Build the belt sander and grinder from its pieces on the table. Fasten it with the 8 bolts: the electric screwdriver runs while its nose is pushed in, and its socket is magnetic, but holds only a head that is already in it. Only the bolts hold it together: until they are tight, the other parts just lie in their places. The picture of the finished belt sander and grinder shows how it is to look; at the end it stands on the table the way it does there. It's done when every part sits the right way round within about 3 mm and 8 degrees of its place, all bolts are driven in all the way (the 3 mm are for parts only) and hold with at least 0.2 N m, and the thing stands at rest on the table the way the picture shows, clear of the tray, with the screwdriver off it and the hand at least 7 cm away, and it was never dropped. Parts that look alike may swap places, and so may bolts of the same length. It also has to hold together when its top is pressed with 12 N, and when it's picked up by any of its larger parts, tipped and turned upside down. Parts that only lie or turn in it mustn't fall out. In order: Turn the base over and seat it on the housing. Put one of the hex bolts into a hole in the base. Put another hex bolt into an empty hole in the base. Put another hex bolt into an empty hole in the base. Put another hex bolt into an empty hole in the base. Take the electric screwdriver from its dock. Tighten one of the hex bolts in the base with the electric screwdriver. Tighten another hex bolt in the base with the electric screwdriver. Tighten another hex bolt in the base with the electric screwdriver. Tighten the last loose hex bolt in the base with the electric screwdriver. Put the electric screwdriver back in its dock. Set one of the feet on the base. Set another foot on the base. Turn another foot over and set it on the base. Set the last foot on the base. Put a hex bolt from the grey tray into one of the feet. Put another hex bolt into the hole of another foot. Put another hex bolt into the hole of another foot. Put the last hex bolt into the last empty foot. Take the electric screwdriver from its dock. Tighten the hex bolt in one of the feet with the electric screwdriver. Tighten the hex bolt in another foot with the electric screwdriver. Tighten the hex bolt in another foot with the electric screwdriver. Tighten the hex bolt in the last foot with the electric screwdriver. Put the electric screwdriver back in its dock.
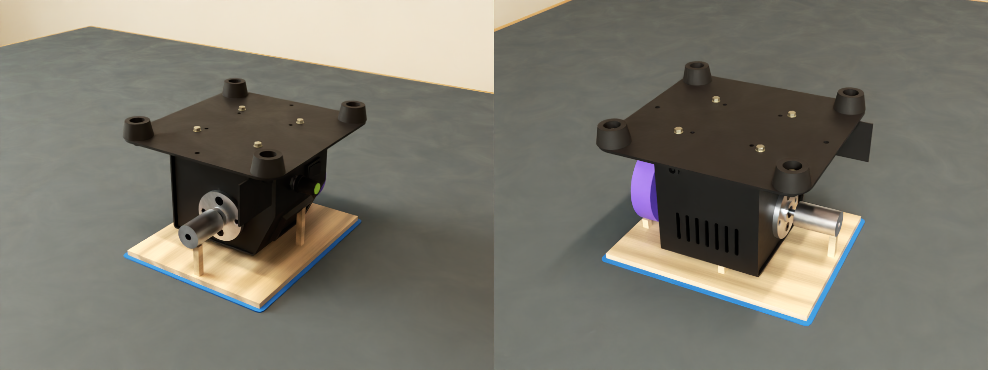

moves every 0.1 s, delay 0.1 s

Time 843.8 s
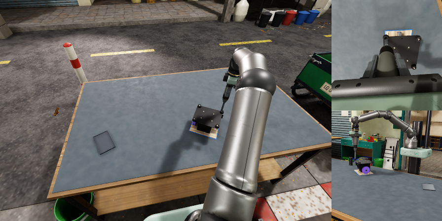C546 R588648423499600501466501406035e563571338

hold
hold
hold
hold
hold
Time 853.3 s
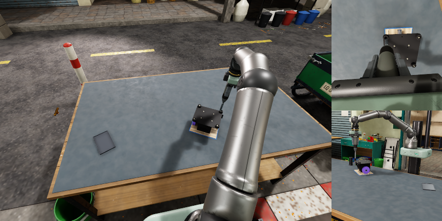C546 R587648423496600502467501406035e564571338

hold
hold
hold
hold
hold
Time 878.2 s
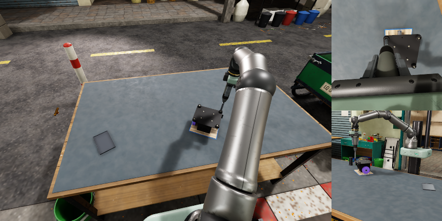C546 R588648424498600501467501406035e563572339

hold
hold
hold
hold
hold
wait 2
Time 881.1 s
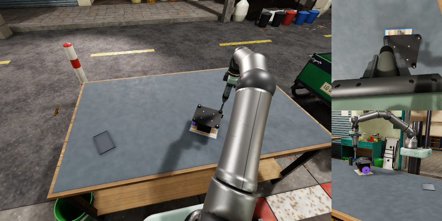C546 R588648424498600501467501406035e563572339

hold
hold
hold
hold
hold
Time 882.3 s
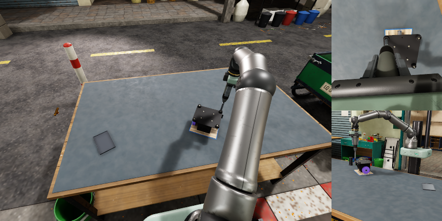C546 R588648424498600501467501406035e563572339

hold
hold
hold
hold
hold
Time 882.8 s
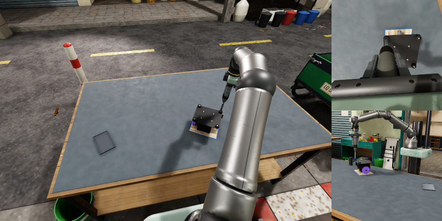C546 R588648424498600501467501406035e563572339

hold
hold
hold
R500499500
R500500500
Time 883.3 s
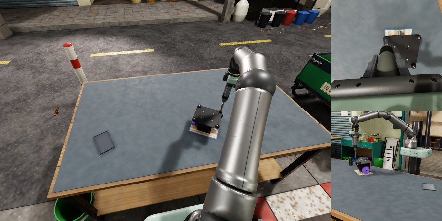C546 R588648424498600501467501406035e563572339

hold
R500500500
R500500500
R500500500
hold
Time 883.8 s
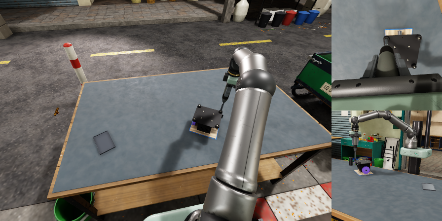C546 R588649424498600501467501406035e563572339

hold
hold
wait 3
R500500500
R500503500
R500505499
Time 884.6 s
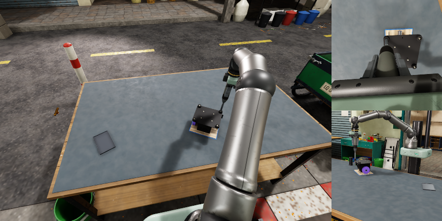C546 R588649424498600501467501406035e563572339

R500507499
hold
hold
R501505500
hold
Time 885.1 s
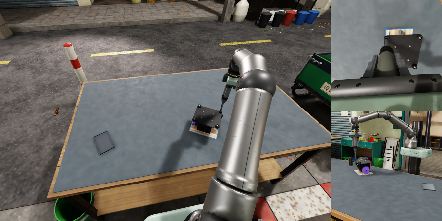C546 R588650424498600502467501406035e563572339

hold
R499506501
hold
hold
hold
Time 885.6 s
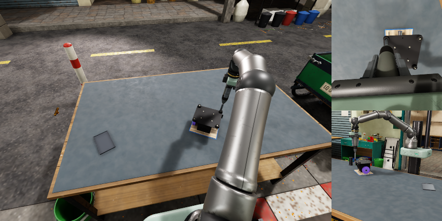C546 R588650424498600502467501406035e563572339

hold
hold
R499505500
R500504501
hold
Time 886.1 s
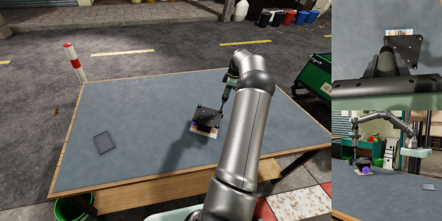C546 R588650424498600502467502406035e563572339

R499505499
R498506500
hold
R501505499
R500506499
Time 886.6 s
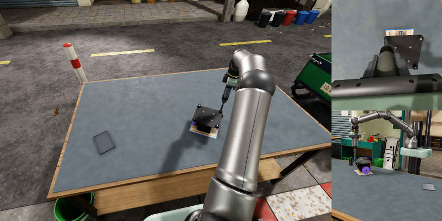C546 R588651424498600502467501406035e563572339

hold
R500506501
hold
R500506499
hold
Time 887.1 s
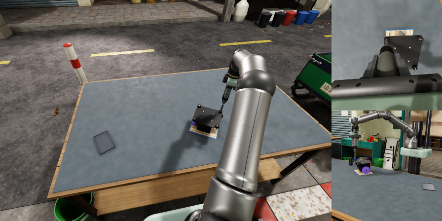C546 R588651424498600501467500406035e563573340

hold
hold
hold
hold
hold
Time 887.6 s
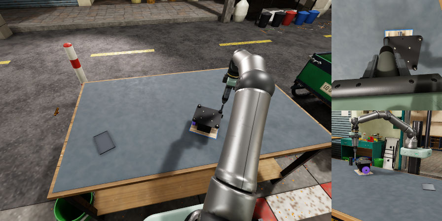C546 R587651424498600501467500406035e563573340

hold
hold
hold
R499507500
hold
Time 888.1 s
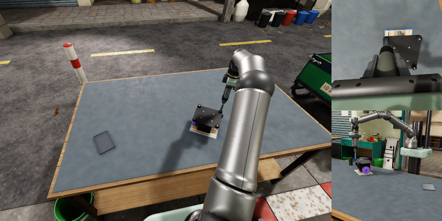C546 R587651424497600501467501406035e564573339

hold
R500506499
hold
R499507501
hold
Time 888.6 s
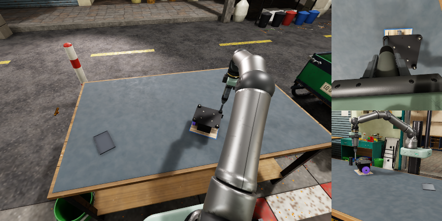C546 R587651424497600502467501406035e564573339

hold
hold
hold
hold
R502507499
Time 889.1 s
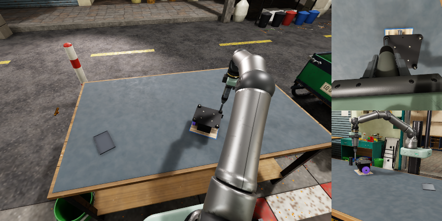C546 R588651424498600503467502406035e563572339

R499506499
hold
hold
hold
hold
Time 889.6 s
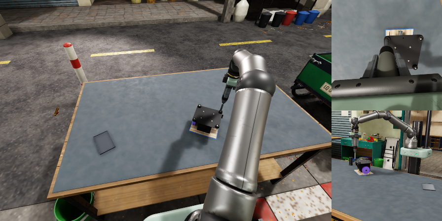C546 R588651424499600502467501406035e563573339

hold
hold
hold
hold
R499503500
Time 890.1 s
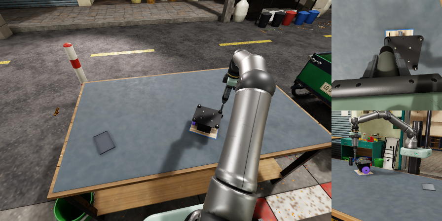C546 R588651424498600500467500406035e563573340

R500499502502500501500
R502498502
hold
R500499500
hold
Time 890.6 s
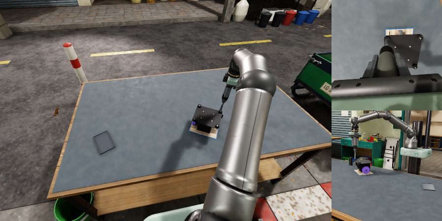C546 R588650424497600502467501406035e564572339

hold
hold
hold
hold
hold
hold
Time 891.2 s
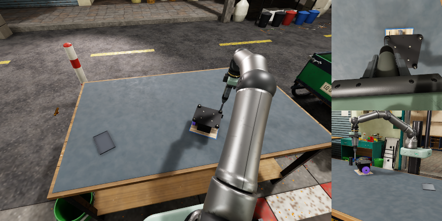C546 R588650424497600502467501406035e564572339

hold
hold
hold
hold
hold
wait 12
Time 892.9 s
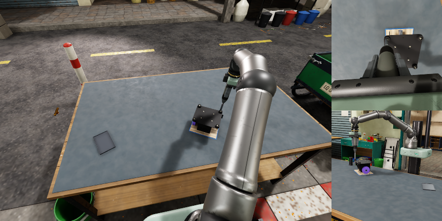C546 R588650424497600502467501406035e564572339

hold
hold
hold
hold
hold
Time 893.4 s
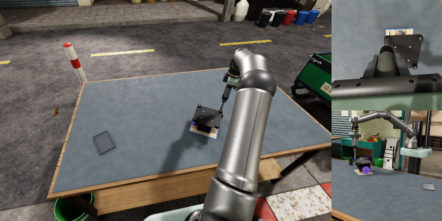C546 R588650424497600502467501406035e564572339

hold
hold
hold
hold
hold
hold
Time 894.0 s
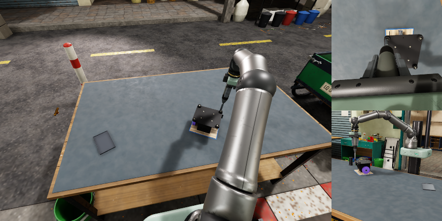C546 R588650424497600502467501406035e564572339

hold
hold
hold
hold
hold
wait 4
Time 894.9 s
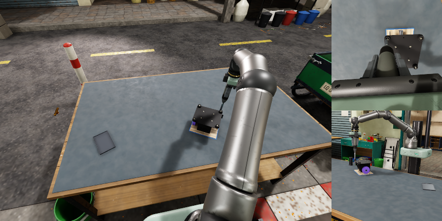C546 R588650424498600503467502406035e563572339

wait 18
R500500500
R500498500
R500496500
R500495500
R498495500
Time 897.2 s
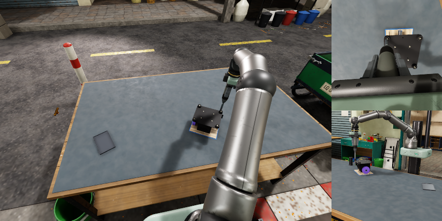C546 R588649424497600502467501406035e563572339

R496497500
R495498500
R495498500
R494498499
R494499499
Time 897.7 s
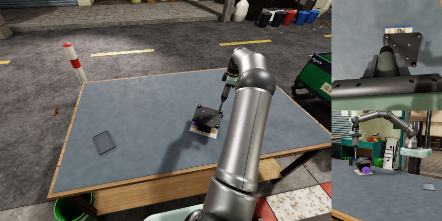C546 R585648424498600502467501406035e562570338

R494498500
R494499500
R494499499500500501500
R496500499
R499502500
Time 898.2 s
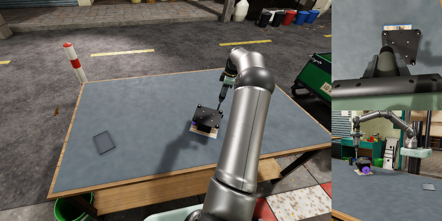C546 R582648423497600502467501406035e561569338

R499503500
R499504500
R500504500
R500504500
R500504500
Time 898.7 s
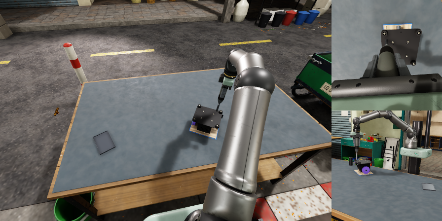C546 R582651424497600502467501406035e561570338

R500504500
R500503500
hold
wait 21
R500499499
hold
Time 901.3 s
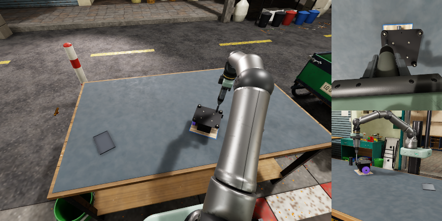C546 R582653424497600502467501406035e561571339

hold
hold
R500499500
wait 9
R500499500
hold
R499500500
hold
R500499500
hold
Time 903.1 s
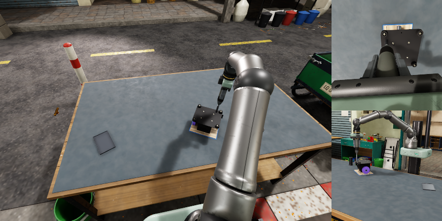C546 R582653424497600502467501406035e561571339

hold
hold
hold
hold
hold
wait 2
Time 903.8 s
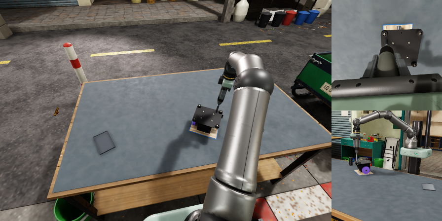C546 R582653424497600502467501406035e561571339

hold
hold
hold
R500500500
hold
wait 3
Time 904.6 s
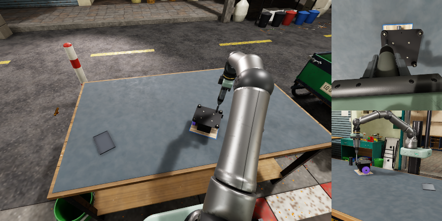C546 R582653424497600502467501406035e561571339

hold
hold
hold
hold
hold
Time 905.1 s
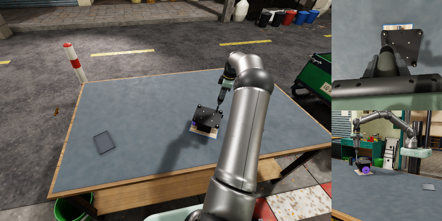C546 R582653424497600502467501406035e561571339

hold
hold
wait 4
R500497500
R500495500
R500493500
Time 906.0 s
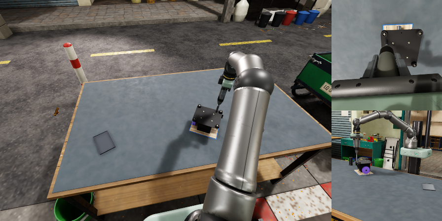C546 R582653424497600502467501406035e561571338

R500492500
R500493500
R499493500
R499493500
R500493500
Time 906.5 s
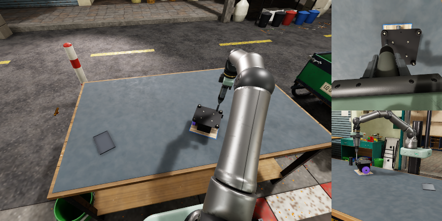C546 R582650424497600502467501406035e561570338

hold
hold
hold
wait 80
R502498499
R504497497
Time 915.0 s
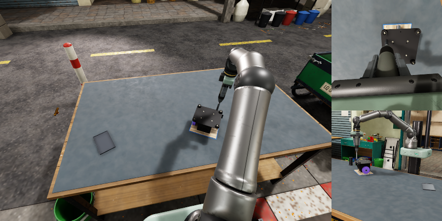C546 R582649424497600502467501406035e561569338

R505496497
R504496497
R504497497
R505498497
R505499497
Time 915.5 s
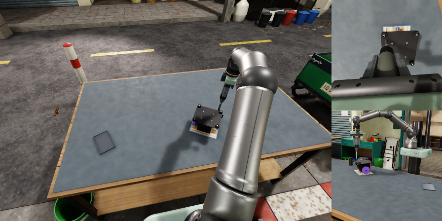C546 R584648422497600502467501406035e562568337

R505499497
R505499497
R505499497
R504499497
R504499497
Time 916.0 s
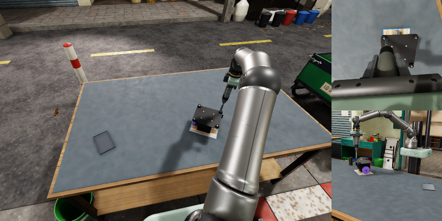C546 R587648420497600502467501406035e564568336

R505499497
R505499497
R505499497
R504501497
R503503497
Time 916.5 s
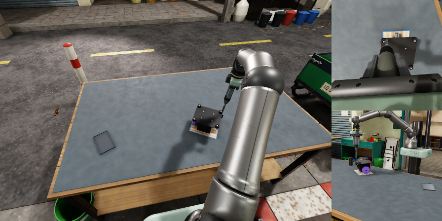C546 R590648419497600502467501406035e565567335

R502503498
R501503499
R500504500
R500505500
R500505500
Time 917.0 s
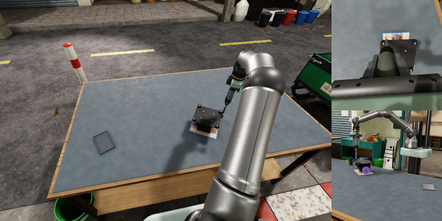C546 R591651418497600502467501406035e565568335

R500504500
hold
hold
hold
hold
hold
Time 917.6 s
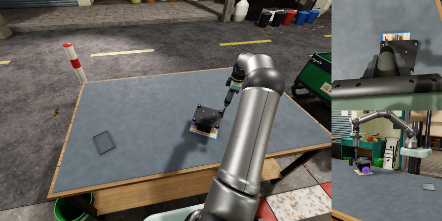C546 R591652418497600502467501406035e565568335

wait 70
R500499500
R499499501
hold
hold
R500499501
hold
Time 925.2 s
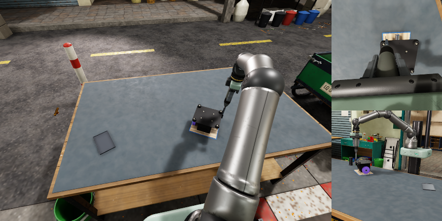C546 R590653419497600502467501406035e565569336

R499499501
hold
hold
R500498500
hold
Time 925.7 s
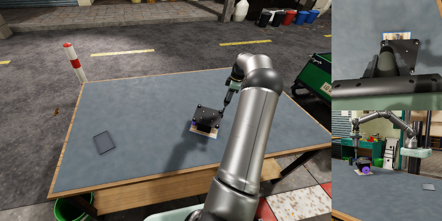C546 R590653419497600502467501406035e565569336

hold
R500499500
hold
hold
hold
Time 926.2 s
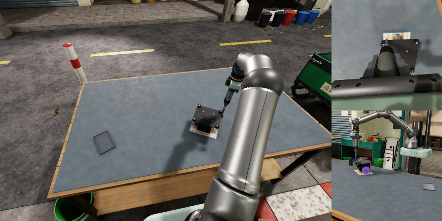C546 R590653419497600502467501406035e565569336

hold
hold
hold
hold
hold
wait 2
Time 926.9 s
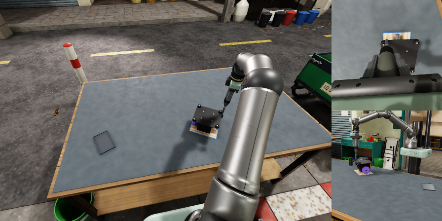C546 R590653419497600502467501406035e565569336

hold
hold
hold
hold
hold
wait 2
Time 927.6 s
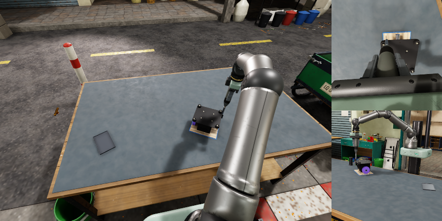C546 R590653419497600502467501406035e565569336

hold
hold
hold
hold
hold
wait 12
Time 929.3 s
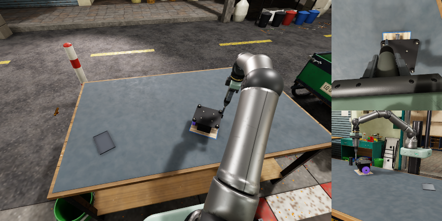C546 R590653419497600502467501406035e565569336

hold
hold
hold
hold
hold
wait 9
